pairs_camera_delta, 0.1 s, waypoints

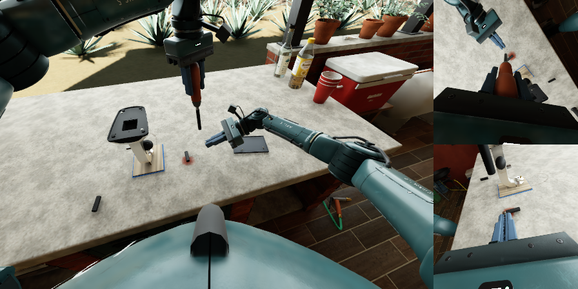R -30 -5 614, -89 42 16, -22 -71 67, 2. L -59 -155 445, 1 69 73, -63 57 -53, 34. Base. Camera 527, 0 -68 -73

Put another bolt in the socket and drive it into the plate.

R: position x=+0 y=+0 z=+0 rotation rx=+0.2 ry=+0.0 rz=-0.2 grip=-2 | L: position x=+11 y=+15 z=+21 rotation rx=+0.0 ry=+13.6 rz=+14.1 grip=-34 | base forward=+0 left=+0 turn_left=+0.0
